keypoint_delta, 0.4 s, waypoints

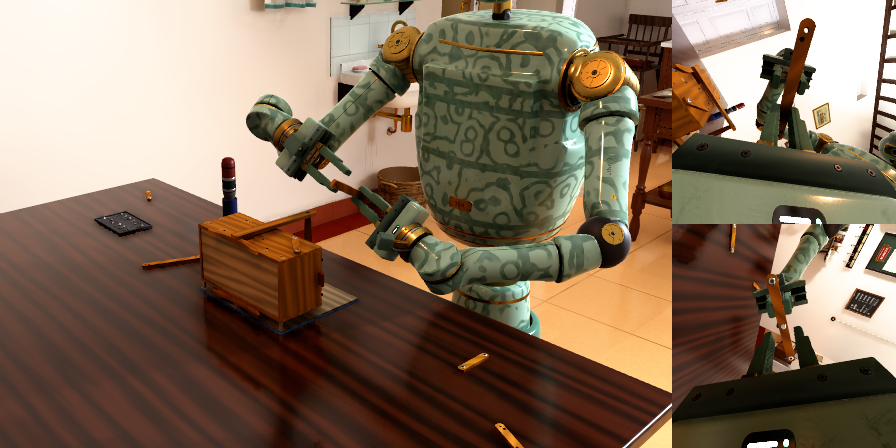R 7 426 1349, 65 38 -66, 59 -80 12, 28. L 53 459 1338, -64 -37 67, 58 -80 11, 13. Base. Camera 757, 0 36 93, 100 -1 0

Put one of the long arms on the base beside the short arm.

R519510483500499499499499498 L500500500492511498508489501
